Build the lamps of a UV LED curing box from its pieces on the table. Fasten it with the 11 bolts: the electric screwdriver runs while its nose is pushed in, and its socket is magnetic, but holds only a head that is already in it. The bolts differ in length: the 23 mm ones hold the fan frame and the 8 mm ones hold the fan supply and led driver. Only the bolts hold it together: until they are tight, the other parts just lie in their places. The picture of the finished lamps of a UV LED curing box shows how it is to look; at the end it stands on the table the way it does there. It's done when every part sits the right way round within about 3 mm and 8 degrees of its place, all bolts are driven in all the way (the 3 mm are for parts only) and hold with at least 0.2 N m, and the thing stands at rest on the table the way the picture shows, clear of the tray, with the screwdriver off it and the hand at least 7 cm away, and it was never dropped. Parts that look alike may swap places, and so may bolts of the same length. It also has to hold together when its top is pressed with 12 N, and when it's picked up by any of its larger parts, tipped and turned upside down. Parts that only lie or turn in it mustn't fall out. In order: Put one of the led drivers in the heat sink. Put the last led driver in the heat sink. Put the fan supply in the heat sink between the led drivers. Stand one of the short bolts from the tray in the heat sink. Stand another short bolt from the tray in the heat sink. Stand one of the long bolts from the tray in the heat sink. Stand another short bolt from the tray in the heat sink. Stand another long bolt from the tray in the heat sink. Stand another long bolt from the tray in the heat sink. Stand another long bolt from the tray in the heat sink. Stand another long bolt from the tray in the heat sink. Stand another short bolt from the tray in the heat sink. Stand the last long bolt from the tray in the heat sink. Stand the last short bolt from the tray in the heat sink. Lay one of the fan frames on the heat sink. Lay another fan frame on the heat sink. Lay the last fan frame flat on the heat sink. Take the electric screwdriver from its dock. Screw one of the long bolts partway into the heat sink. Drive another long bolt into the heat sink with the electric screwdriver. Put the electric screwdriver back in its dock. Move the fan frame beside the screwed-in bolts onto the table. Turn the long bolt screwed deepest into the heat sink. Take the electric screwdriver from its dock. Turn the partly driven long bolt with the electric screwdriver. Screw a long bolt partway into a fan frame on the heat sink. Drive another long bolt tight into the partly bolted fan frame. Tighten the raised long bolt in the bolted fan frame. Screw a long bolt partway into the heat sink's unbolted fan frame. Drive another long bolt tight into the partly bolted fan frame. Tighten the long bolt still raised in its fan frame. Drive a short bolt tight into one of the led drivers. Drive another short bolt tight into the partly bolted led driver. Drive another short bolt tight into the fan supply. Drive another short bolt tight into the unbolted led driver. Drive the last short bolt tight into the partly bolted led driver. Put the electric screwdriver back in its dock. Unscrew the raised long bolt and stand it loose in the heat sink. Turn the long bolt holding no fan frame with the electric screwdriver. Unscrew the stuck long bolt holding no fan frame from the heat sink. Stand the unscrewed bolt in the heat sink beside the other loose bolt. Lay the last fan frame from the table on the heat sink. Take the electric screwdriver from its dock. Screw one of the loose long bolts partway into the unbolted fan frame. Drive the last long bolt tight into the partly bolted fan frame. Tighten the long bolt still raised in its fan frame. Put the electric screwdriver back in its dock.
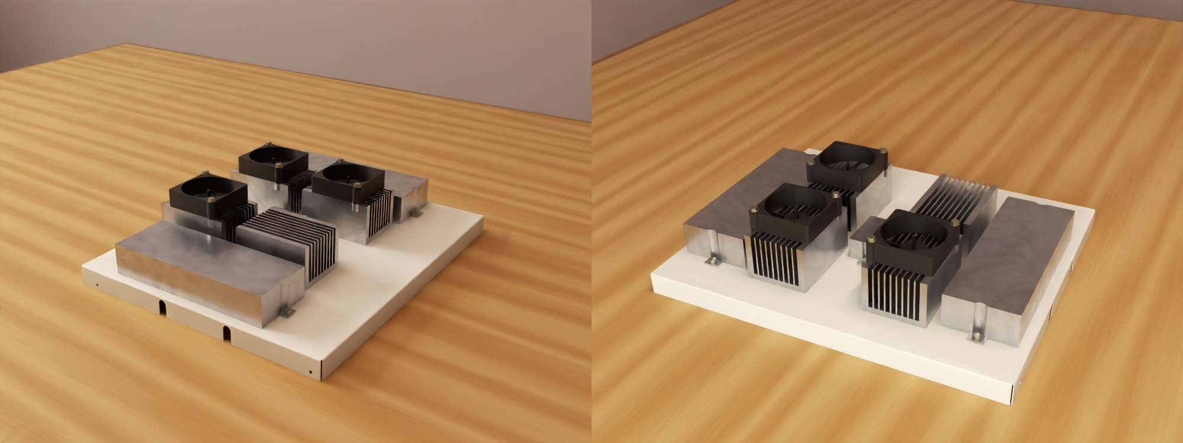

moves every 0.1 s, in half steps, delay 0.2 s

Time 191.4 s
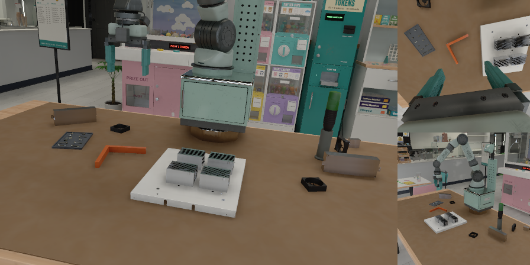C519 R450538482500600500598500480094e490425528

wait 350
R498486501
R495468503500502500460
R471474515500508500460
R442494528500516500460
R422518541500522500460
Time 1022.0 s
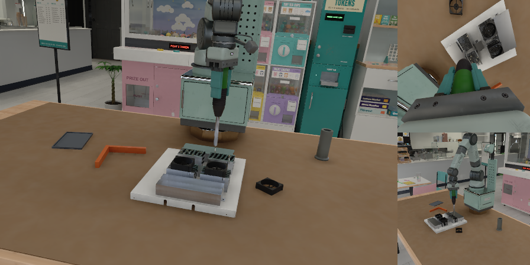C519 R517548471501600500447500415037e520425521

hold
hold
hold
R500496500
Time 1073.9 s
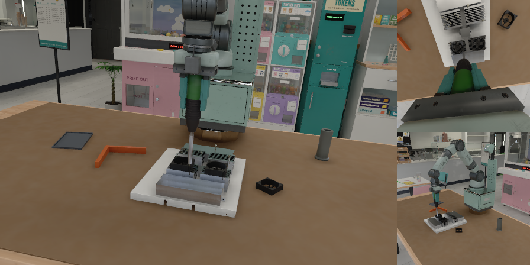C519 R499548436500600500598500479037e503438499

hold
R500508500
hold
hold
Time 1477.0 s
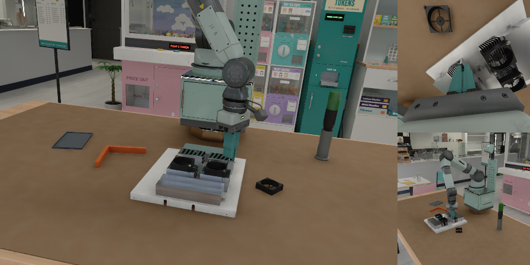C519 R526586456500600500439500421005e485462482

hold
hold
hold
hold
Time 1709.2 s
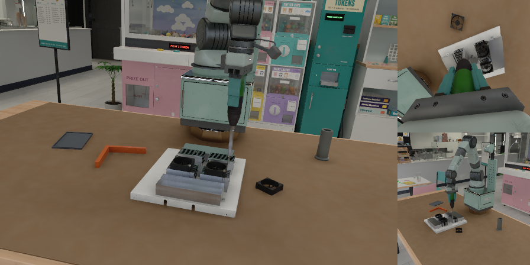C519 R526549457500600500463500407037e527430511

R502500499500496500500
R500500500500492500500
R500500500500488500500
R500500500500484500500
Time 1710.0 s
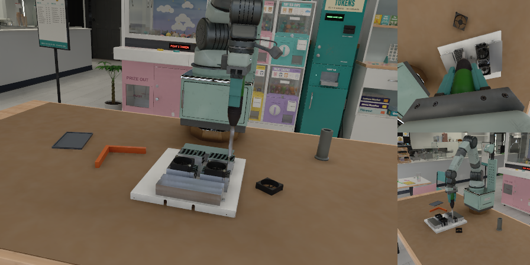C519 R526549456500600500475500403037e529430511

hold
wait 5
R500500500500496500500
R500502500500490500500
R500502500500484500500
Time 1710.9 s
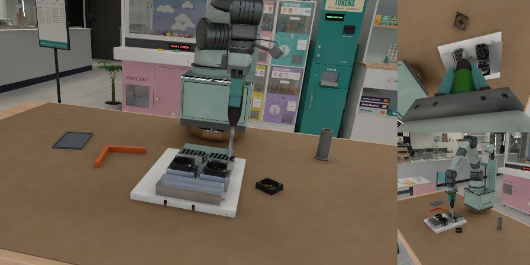C519 R526549456500600501477500403037e529430511

R500500500500484500500
R500500500500486500500
R500500500500490500500
hold
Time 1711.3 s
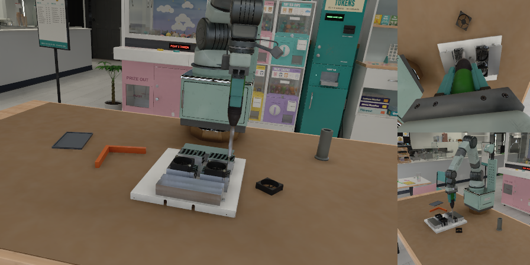C519 R526549456500600501487501401037e528430511

hold
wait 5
R500500500499496498500
R500500500499494498500
R500500500500490500500
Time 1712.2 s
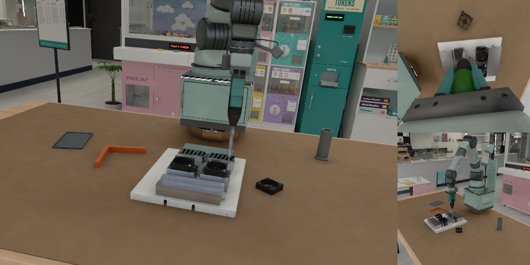C519 R526549456500600500490500400037e528430511

R500500500500484500500
R500498500500484500500
R500500500500486500500
R500500500500492500500
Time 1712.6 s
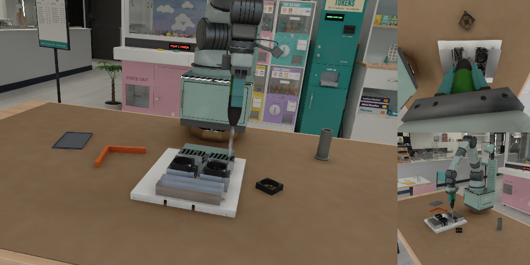C519 R526549457500600500500500400037e527430511

R500500500500496500500
hold
hold
hold
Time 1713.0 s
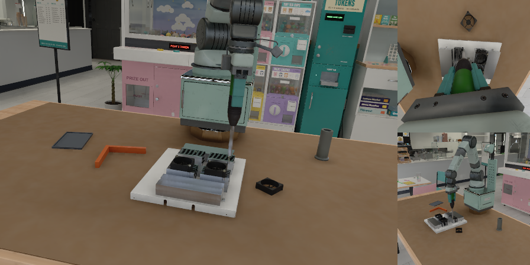C519 R526549457500600500504500400037e527430511

hold
hold
hold
R500498500500496500500
R500498500500494500500
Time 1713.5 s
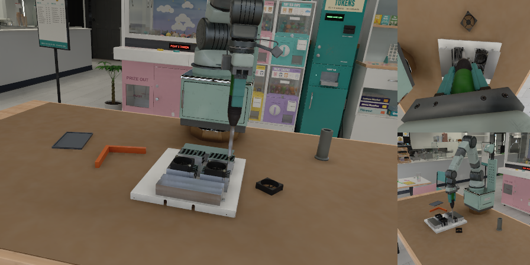C519 R526549457500600500503500400037e527430511

R500500500500488500500
R500500500500484500500
R500500500500484500500
R500500500499488498500
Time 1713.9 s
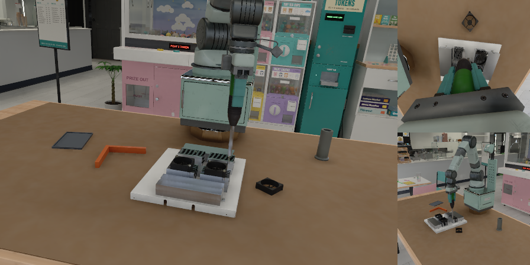C519 R526549457499600500511500401037e526430511

R499500498499492498500
hold
R500498500
R500498500500500500500
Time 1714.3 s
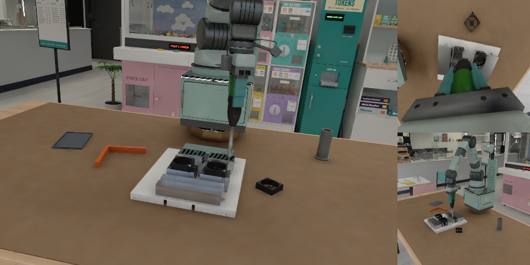C519 R526549456500600500518500402037e526430511

hold
hold
hold
hold
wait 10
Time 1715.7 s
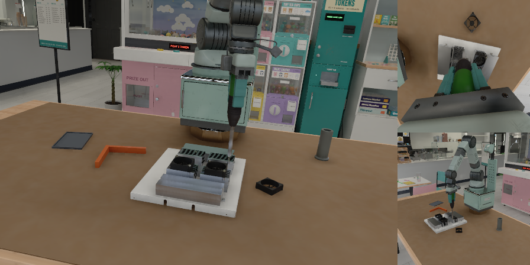C519 R526549456500600500518500402037e526430511

hold
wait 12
R500494500
R500490500
R500484500
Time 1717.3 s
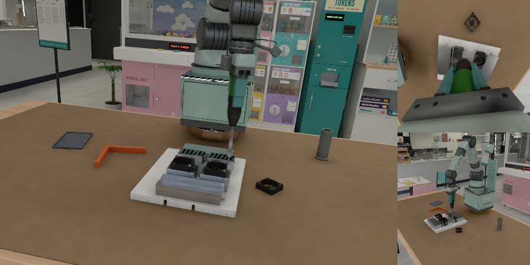C519 R526549457500600500518500402037e526430511

R500480500
R502478499
R500480500
R500484500
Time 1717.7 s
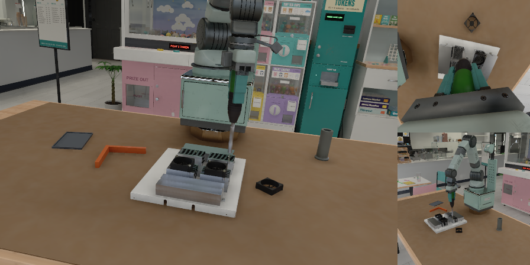C519 R526546456500600500518500402037e525429513

hold
R500494500
hold
hold
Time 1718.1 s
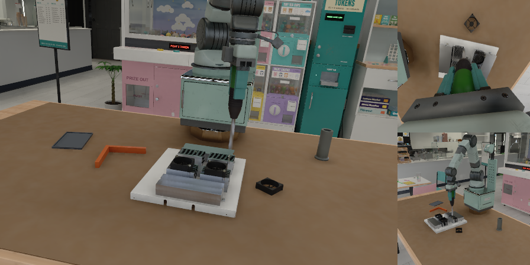C519 R526544457500600500518500402037e525428515

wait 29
R500498500500506500500
R500498500500518500500
R500498500500534500500
R500498500500552500500
R502498499500562500500
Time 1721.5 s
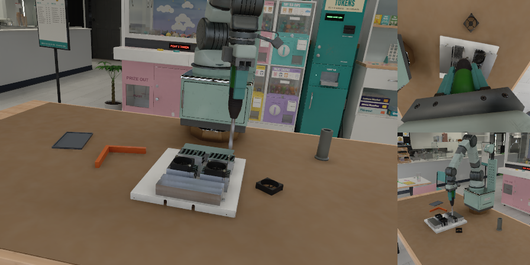C519 R526544457500600500509500400037e526428515

R501498497500566500500
R499498498500560500500
R500498500500548500500
R500498500500532500500
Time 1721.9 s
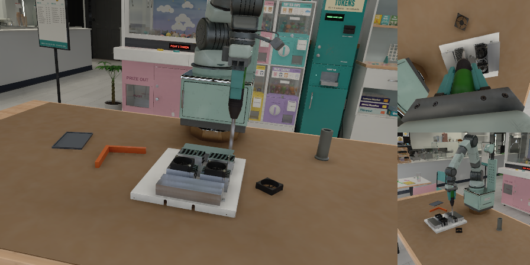C519 R526544456500600501466501406037e528428515

hold
hold
hold
hold
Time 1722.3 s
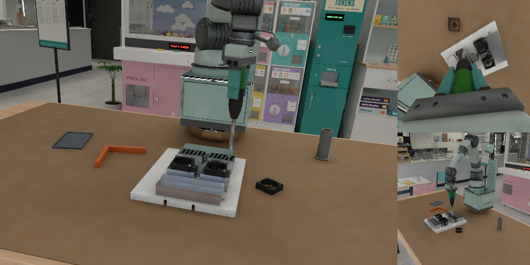C519 R526544456500600501449501414037e529429515

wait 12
R500500500
R498504501
R498506501
R498508501
R500508500
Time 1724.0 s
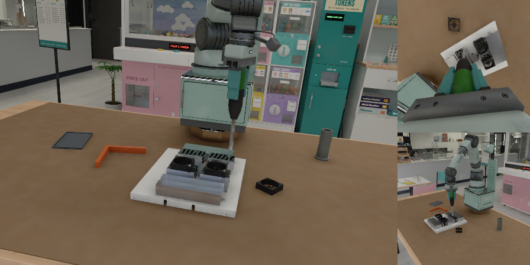C519 R526545456500600500449501414037e529429514

R498508501
R498506501
R499508503
R501508502
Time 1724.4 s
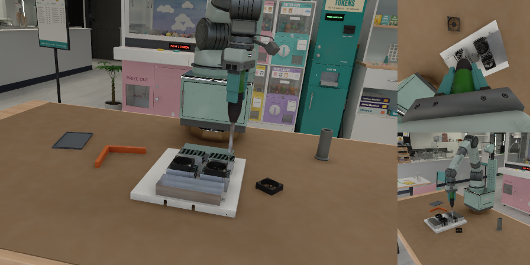C519 R526547456500600501449501414037e530430513

R500508500
R500508500
R500508500
R500498500
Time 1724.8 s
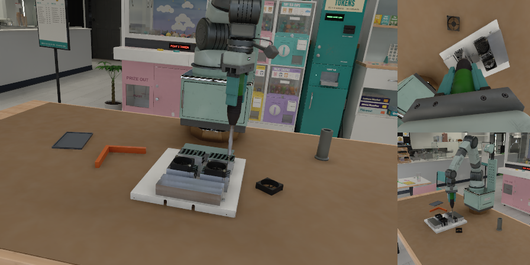C519 R526549457500600501449501414037e530430512

R500496500
hold
hold
hold
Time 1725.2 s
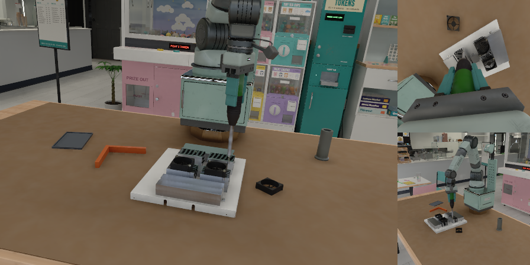C519 R526549457500600501449501414037e530430512

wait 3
R500498500498502501500
hold
R502500499
R501500497
R501500497
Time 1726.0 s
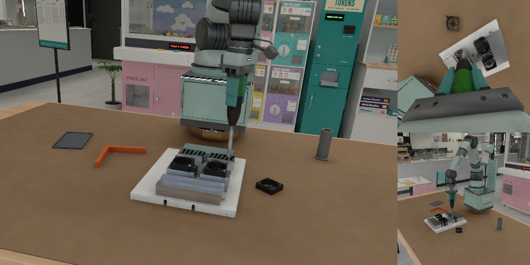C519 R526549457500600500448500414037e530430512

hold
hold
R500498500
R501498502
R501500502
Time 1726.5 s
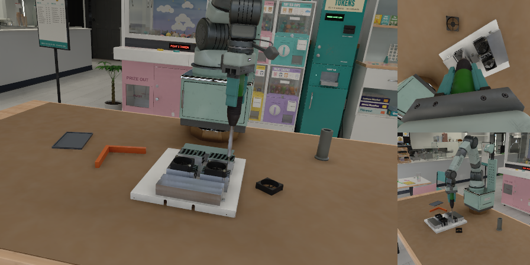C519 R526549456500600500448500414037e530430512

hold
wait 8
R498498501500498500500
R498500501500494500500
R500500500500488500500
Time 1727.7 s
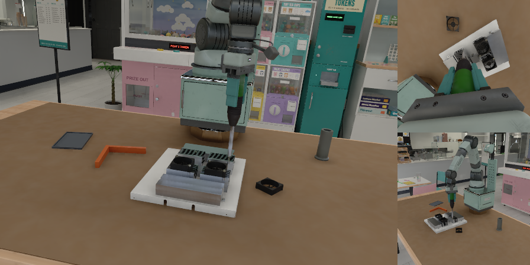C519 R526549457500600500448500414037e530430512

R500500500501482502500
R500500500500482500500
R498500501500484500500
hold
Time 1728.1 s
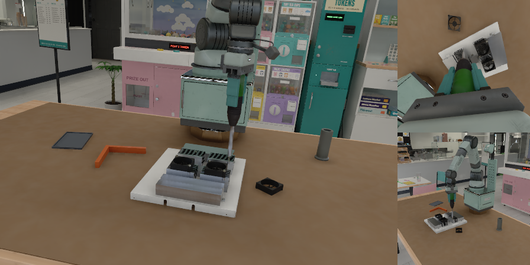C519 R526549457500600500457500410037e529430512

hold
hold
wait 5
R500500500501496502500
R500500500501490502500
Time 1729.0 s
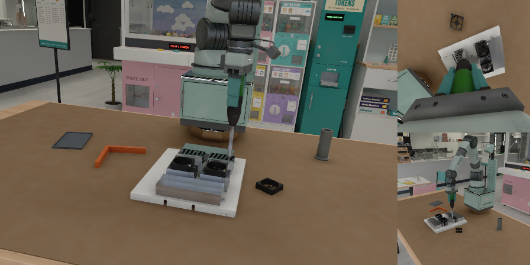C519 R526549457500600500461500408037e529430512

R500500500500486500500
R498500501500482500500
R500500500500482500500
R500498500500486500500
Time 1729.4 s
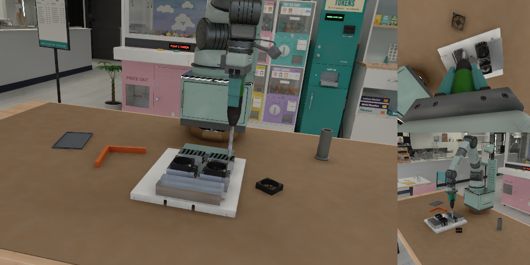C519 R526549457500600500470500404037e528430512

hold
R500500500
hold
hold
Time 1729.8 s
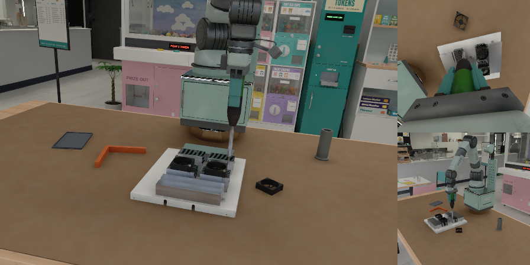C519 R526549457500600500476500403037e528430512

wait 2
Re512502499
hold
R500500500501496502500
R500500500500492500500
R498500501500488500500
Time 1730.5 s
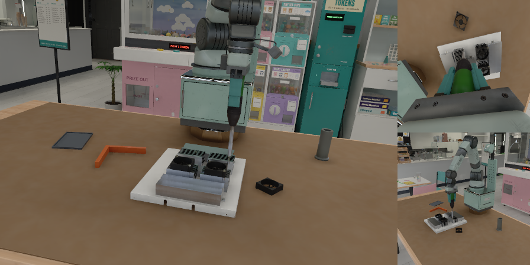C519 R526549457500600500477500403037e529430512

R500500500500482500500
R500500500501480502500
R500498500500484500500
R498500501500492500500
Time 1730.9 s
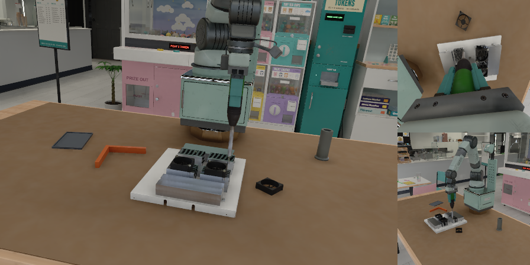C519 R526549457500600500488500401037e528430512

hold
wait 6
R500500500501496502500
R500500500501492502500
R500498500500486500500
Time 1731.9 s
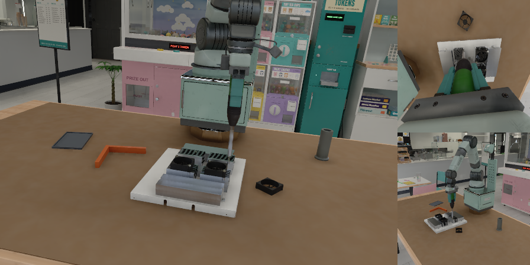C519 R526549457500600500492500400037e528430512

R498500501500482500500
R500500500500482500500
R499500498501486502500
R499500498501492502500
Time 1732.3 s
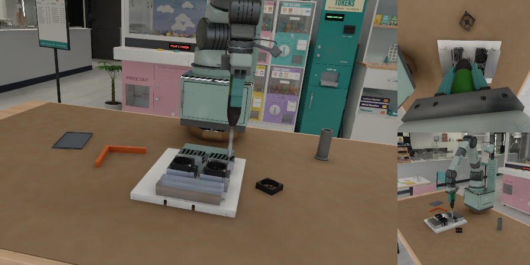C519 R526549457500600499503499400037e527430512

hold
hold
hold
R500498500
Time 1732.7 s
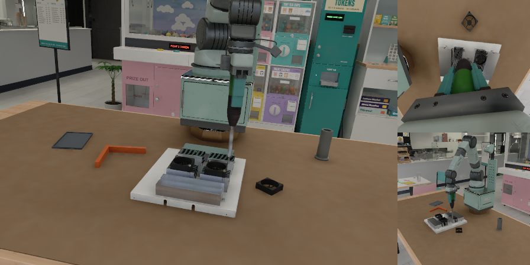C519 R526549457500600500508500400037e527430511

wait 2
R498498501500498500500
R498500501500496500500
R500500500500492500500
R500500500501486502500
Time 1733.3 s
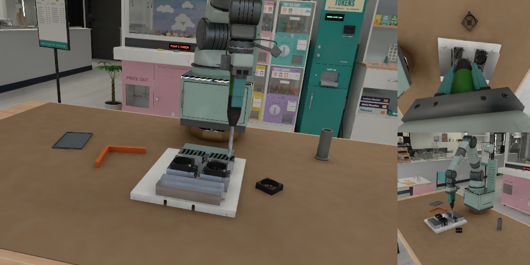C519 R526549457501600500509500400037e527430512

R500500500501480502500
R500500500500482500500
R498500501500486500500
hold
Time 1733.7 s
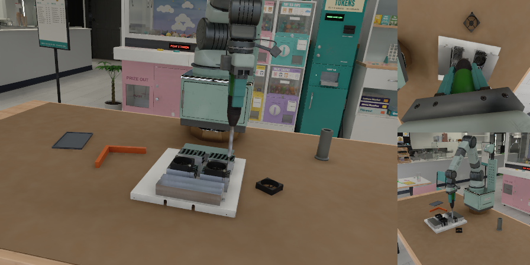C519 R526549457500600500519500402037e526430511

hold
hold
hold
hold
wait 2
